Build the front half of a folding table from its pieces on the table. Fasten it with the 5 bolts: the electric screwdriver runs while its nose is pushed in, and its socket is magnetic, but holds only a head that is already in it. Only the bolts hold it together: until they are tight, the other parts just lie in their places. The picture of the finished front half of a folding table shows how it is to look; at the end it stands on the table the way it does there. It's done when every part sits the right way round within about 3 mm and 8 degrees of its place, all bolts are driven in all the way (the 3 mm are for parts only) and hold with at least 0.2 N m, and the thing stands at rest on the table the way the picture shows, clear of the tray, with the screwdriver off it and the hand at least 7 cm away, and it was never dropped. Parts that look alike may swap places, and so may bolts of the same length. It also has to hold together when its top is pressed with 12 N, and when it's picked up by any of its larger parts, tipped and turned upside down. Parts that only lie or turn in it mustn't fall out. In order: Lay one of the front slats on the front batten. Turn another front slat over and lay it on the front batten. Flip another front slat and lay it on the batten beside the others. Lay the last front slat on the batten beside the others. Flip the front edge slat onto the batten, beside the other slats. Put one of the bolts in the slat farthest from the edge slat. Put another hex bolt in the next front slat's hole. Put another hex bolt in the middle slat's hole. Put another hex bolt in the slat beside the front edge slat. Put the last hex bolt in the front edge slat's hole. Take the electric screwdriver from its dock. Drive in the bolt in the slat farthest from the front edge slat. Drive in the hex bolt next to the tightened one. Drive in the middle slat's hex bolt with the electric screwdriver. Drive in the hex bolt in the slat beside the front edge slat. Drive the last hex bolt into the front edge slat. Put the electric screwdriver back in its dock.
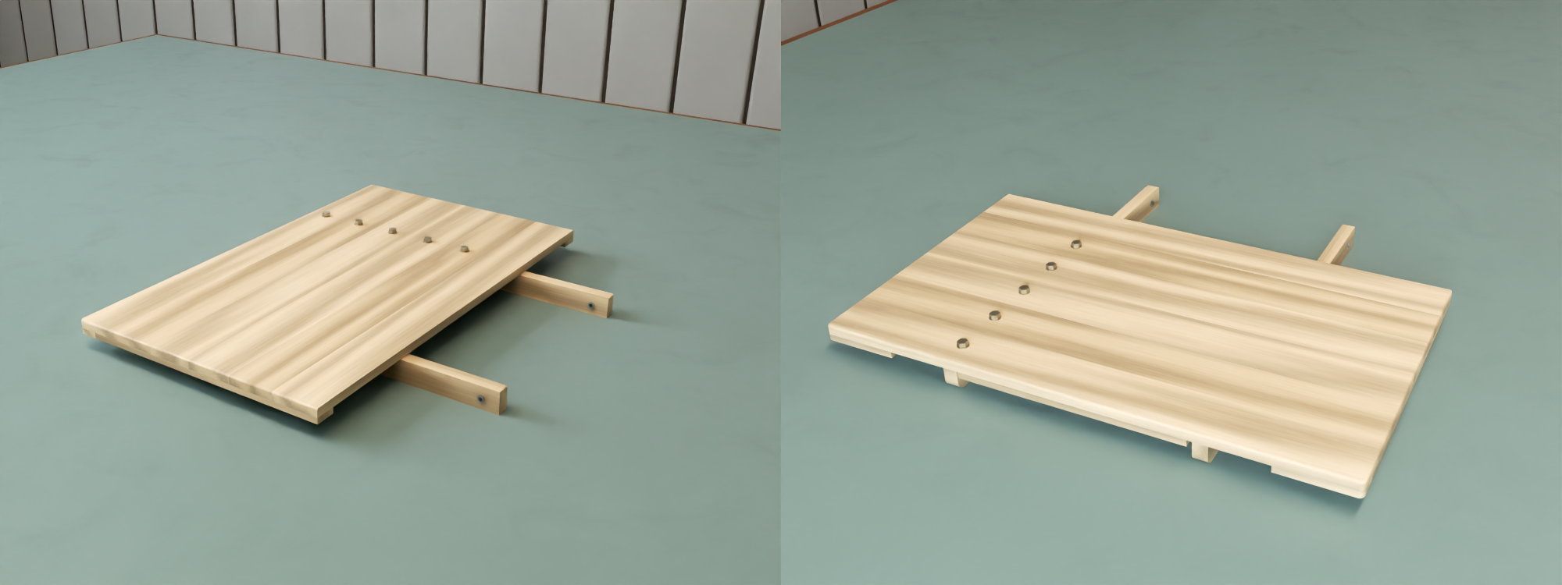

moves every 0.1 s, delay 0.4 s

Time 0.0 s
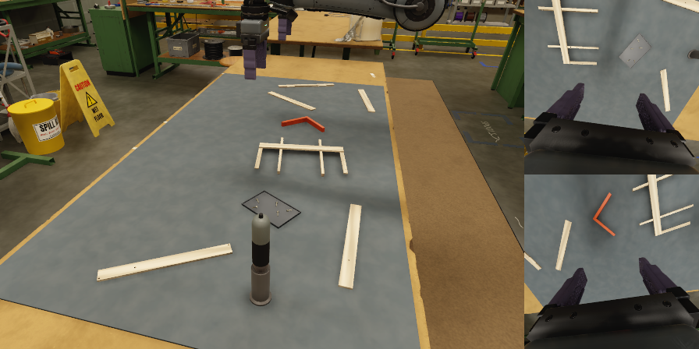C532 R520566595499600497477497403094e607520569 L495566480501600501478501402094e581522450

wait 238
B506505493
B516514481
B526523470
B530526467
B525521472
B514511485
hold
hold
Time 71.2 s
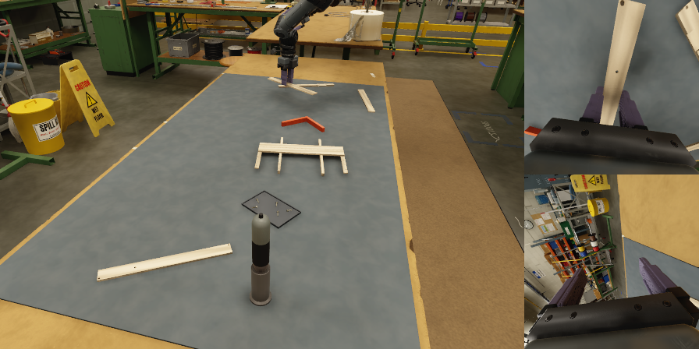C532 R535587788413548489548588498094e662520790 L529636671499600499573502568031e553531608

R539493471496479510500
R539491475496480510500e508489508
R538490479495482509500
R537489483494485508500
R535489486494487507500
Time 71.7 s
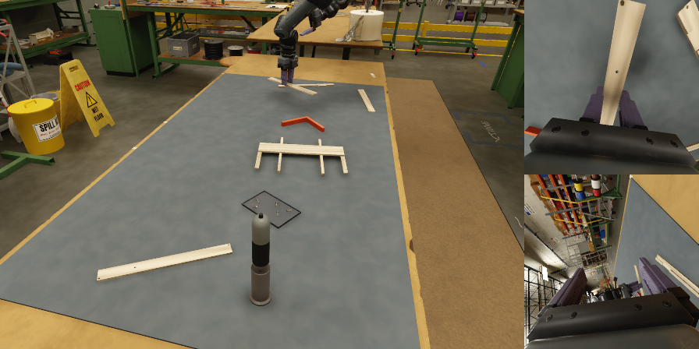C532 R555585769420531448528595514094e669515794 L529636671499600499573502568031e553531608

R532489489495489507500
R528489492495491506500
R524491494495492505500
R520493496496493504500
R515494497497495503500
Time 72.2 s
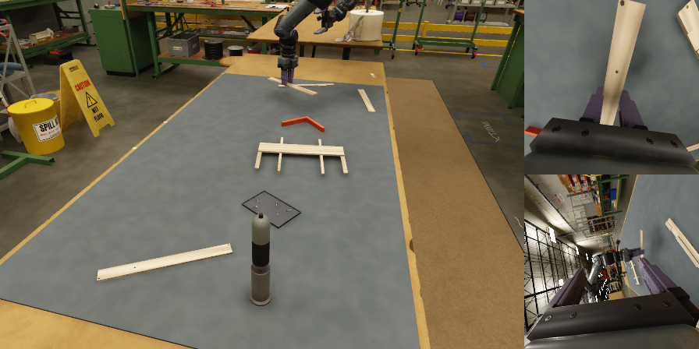C532 R575580761434513426509599510094e674510797 L529636671499600499573502568031e553530608

R510495498497497503500
R506498498
hold
hold
hold
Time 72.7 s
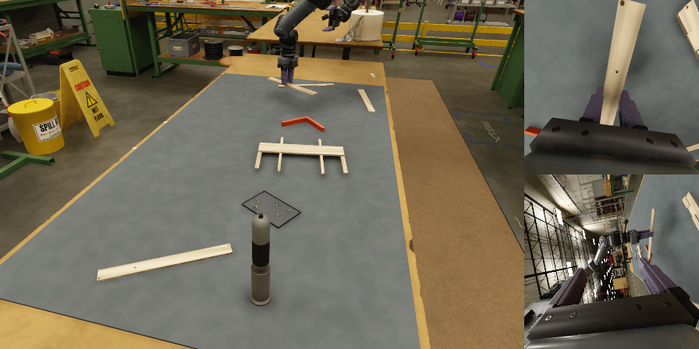C532 R586576758442503419501600503094e676508798 L529636671499600499573502568031e553530608

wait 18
R500500500500500500460 L501499500
R501502497502500502460 L503494503
R501505493504500505460 L506488506
R501509487507500510500 L512480511502500499500e506501494
R501512483510500513500 L517474516505501498500
R501515480511500515461 L520475520510502497500
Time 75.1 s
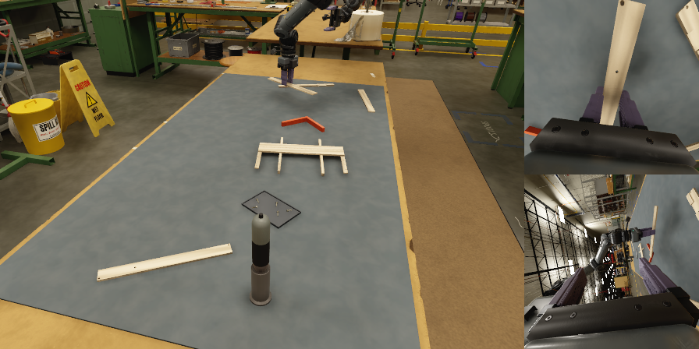C532 R586576758442503419501600503094e676508798 L530635671499600499573502568031e553530608

R500516481511500516500 L520478523516502495500
R500516479511500516500 L521481524520503492500
R501516478512500516500 L521484525523504492500
R500516478512500516500 L522484525525505492500e512498482
R500516479511500515500 L522483524525505492500
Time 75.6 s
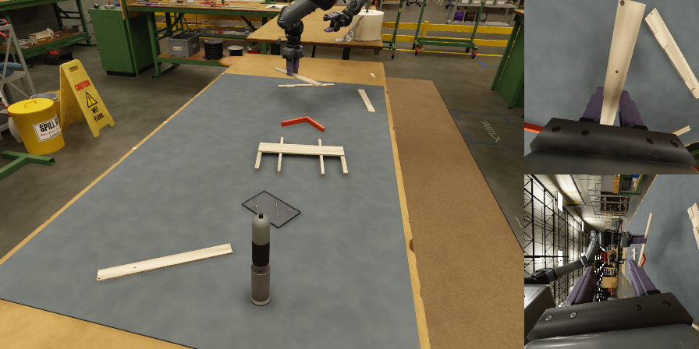C532 R587582750442503419478596519044e673512796 L538623680502599511575491566031e556530601

R499513480510500513500 L521482523525506492500
R498509482508500511500 L521483523525507492500
R496505484505500507500 L522483523524507492500
R494503486503500503500 L522482524524507493500
R492501488 L522482522525507493500
